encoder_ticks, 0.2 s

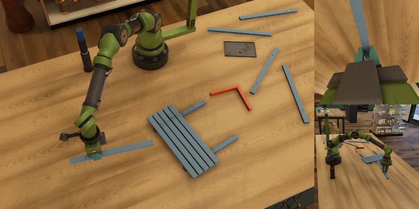R joints 48 55 11 58 -33 80 -142, 421 -379 62, 0 0 -100, 99 -15 0, 21. Camera 1026 -385 1171, -53 22 -82, 38 92 -1
2590,2675,2178,2706,1675,2961,436,21

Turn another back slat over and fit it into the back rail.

2578,2599,2180,2810,1705,2906,531,18
